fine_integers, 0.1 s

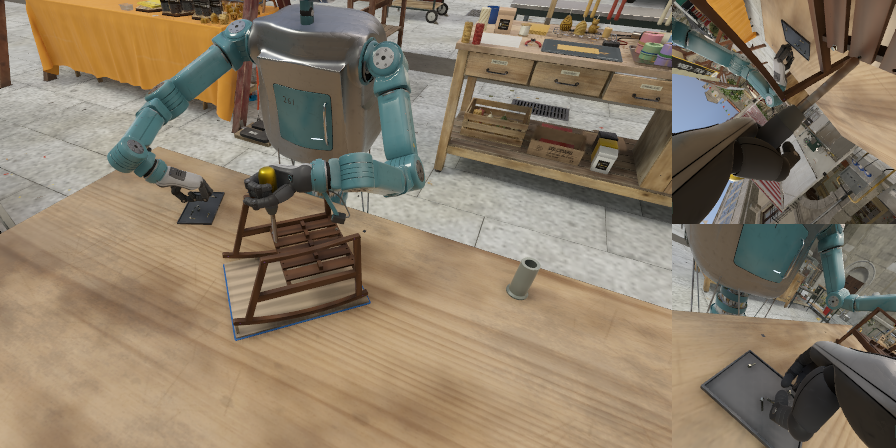R 506 -142 31, -18 -5 -98, -51 86 5, 0, tips 17 36 106, 19 58 108, 6 44 75. L 662 182 257, 93 -35 -5, 35 93 2, 0, tips 36 -63 103, 20 -36 70, 5 -35 69. Base. Camera 1086 590 678, -68 -34 -65, -46 89 1
50622,-14198,3143,7953,-28501,-28,42,1730,3575,10609,1855,5837,10786,644,4397,7455,66234,18167,25679,3066,16025,-2650,0,3563,-6281,10303,1995,-3567,7014,540,-3496,6914,0,0,0

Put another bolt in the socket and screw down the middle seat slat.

50626,-14199,3147,7954,-28501,-27,65,1737,3577,10615,1774,5816,10779,640,4398,7466,66227,18161,25646,3064,16037,-2682,0,3442,-6451,10246,2238,-4564,5606,532,-4676,5890,-1,-2,0
